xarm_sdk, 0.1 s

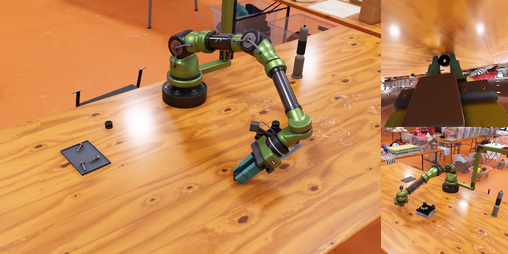R 488 -151 19, -36 -61 -71, 86 -50 0, 25. Camera 1199 -852 815, -68 50 -54, 59 81 1
arm.set_servo_cartesian([488.4, -151.4, 18.8, -179.8, 44.8, 59.9])
arm.set_gripper_position(228)

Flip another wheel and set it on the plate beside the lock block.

arm.set_servo_cartesian([487.9, -150.6, 24.9, -179.6, 44.1, 60.0])
arm.set_gripper_position(0)
